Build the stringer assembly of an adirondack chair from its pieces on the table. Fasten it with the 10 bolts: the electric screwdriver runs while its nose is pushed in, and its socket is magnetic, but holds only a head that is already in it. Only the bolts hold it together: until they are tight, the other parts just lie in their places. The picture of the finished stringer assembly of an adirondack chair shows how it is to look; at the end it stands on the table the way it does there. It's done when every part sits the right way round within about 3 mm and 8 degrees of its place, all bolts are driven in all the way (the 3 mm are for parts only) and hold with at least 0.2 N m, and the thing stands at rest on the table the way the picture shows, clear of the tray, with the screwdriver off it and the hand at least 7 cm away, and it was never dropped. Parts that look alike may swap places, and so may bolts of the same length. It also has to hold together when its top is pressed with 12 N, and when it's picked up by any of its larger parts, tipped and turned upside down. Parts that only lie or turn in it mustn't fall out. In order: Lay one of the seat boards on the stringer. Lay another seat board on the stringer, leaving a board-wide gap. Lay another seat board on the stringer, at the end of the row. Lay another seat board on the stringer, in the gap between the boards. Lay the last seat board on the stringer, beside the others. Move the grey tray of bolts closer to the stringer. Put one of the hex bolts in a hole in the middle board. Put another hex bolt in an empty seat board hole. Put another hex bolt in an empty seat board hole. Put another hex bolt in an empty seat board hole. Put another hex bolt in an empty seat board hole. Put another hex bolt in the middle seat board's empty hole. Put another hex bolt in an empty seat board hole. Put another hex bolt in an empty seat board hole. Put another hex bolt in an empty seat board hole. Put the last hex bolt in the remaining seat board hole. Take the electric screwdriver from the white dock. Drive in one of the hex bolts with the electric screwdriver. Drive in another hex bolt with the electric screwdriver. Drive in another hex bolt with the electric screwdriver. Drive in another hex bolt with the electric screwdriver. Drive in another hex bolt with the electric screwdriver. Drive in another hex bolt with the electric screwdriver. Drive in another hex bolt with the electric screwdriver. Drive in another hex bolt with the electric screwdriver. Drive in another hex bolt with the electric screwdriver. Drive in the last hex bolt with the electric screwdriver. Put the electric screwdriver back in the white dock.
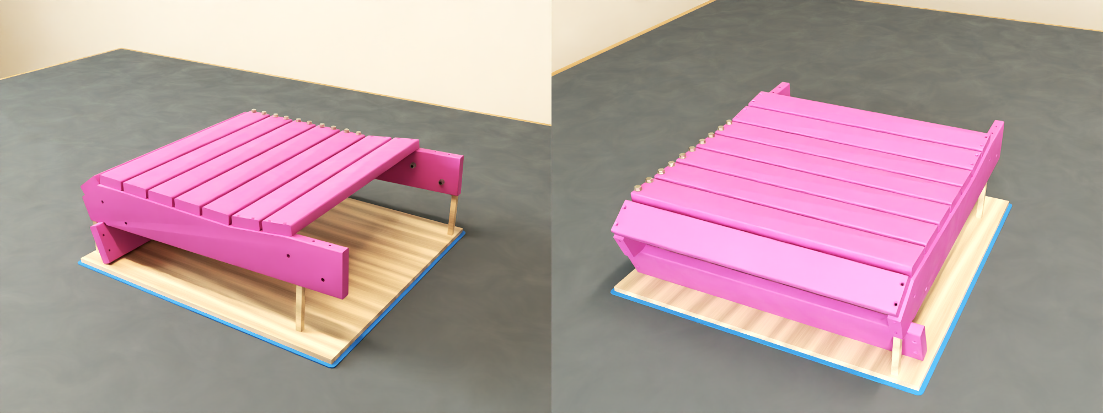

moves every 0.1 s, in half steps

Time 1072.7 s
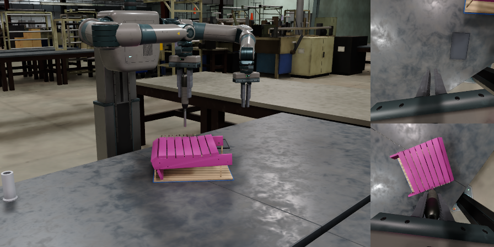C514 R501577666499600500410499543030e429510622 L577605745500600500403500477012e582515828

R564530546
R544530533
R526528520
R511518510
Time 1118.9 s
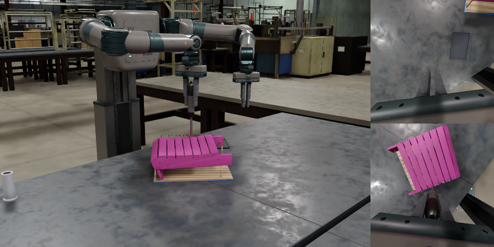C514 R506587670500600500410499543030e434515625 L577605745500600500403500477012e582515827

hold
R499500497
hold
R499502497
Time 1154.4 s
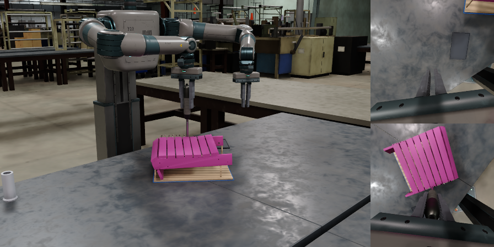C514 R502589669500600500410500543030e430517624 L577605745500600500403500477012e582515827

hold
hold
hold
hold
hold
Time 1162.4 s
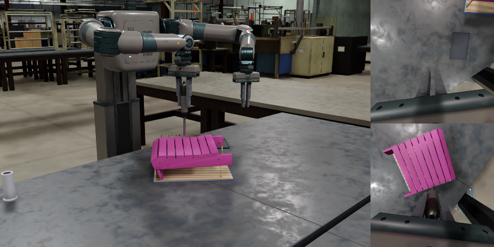C514 R499587669500600500410500543030e427515622 L577605745500600500403500477012e582516828

hold
hold
hold
hold
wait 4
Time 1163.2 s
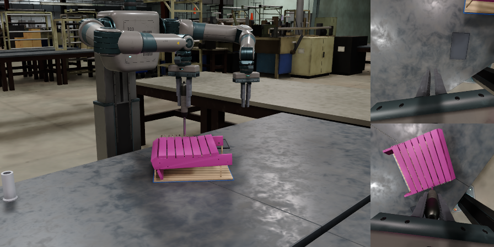C514 R499587669500600500410500543030e427515622 L577605745500600500403500477012e582516828

hold
hold
hold
hold
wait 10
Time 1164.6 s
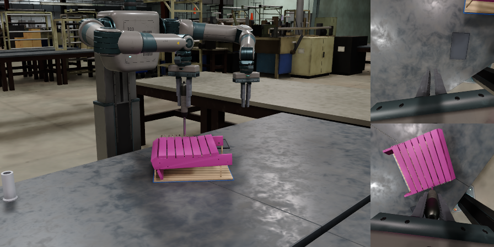C514 R499587669500600500410500543030e427515622 L577605745500600500403500477012e582516828

hold
hold
hold
hold
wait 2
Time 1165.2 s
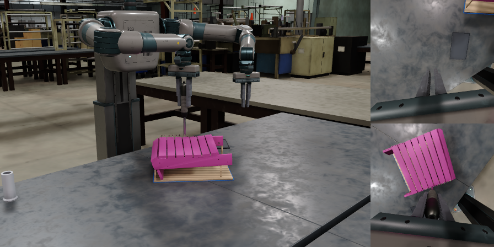C514 R499587669500600500410500543030e427515622 L577605745500600500403500477012e582516828

hold
hold
hold
hold
hold
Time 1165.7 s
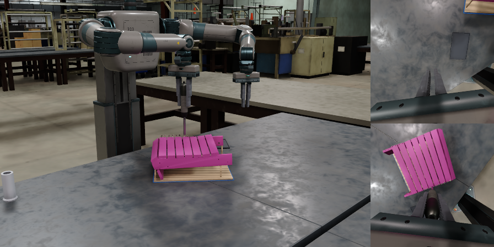C514 R499587669500600500410500543030e428515622 L577605745500600500403500477012e582516828

hold
hold
hold
hold
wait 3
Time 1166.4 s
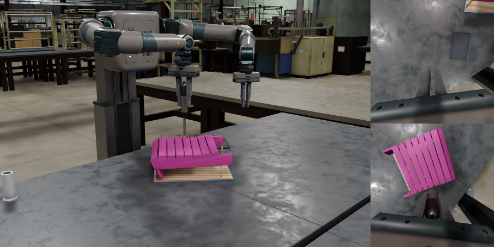C514 R499587669500600500410500543030e428515622 L577605745500600500403500477012e582516828

hold
hold
hold
hold
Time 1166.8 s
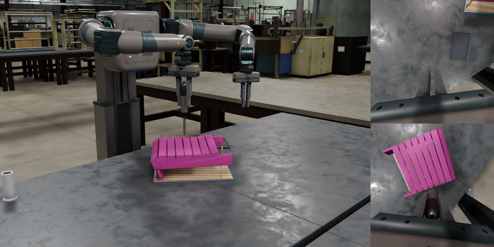C514 R499587669500600500410500543030e428515622 L577605745500600500403500477012e582516828

hold
hold
hold
hold
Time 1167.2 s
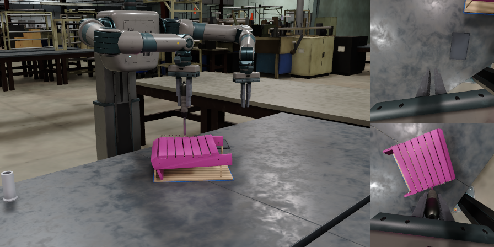C514 R499587669500600500410500543030e428515622 L577605745500600500403500477012e582516828

hold
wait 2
R497496501
R497492501
R497490501
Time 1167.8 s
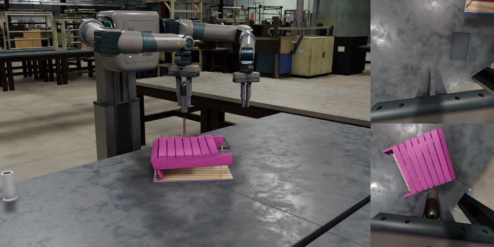C514 R499587669500600500410500543030e428515622 L577605745500600500403500477012e582516828

R495490502
R495494502
R496498500
R497504501
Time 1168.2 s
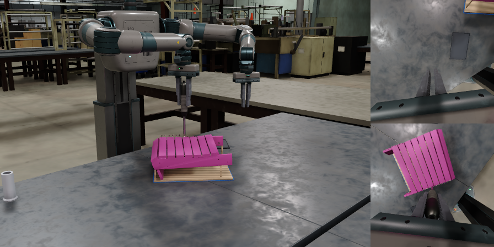C514 R498586669500600500410500543030e427515622 L577605745500600500403500477012e582516828

R498506499
R497504501
hold
hold
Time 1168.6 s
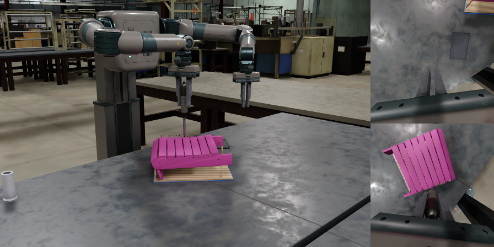C514 R498587669500600500410500543030e427515622 L577605745500600500403500477012e582516828

hold
hold
hold
hold
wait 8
